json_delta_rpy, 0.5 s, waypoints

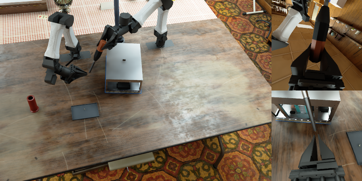R 305 -275 850, 14 80 -58, 98 -5 17, 9. L 284 -177 1025, 54 -83 10, 84 53 -13, 34. Camera 1401 -410 2071, -58 25 -78, 29 95 9

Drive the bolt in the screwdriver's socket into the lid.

{"right": {"position": {"x": 0.3, "y": 2.9, "z": -0.2}, "rotation": {"roll": 0.0, "pitch": 0.2, "yaw": -0.3}}, "left": {"position": {"x": 0.0, "y": 0.0, "z": 0.1}, "grip": 0.32}}
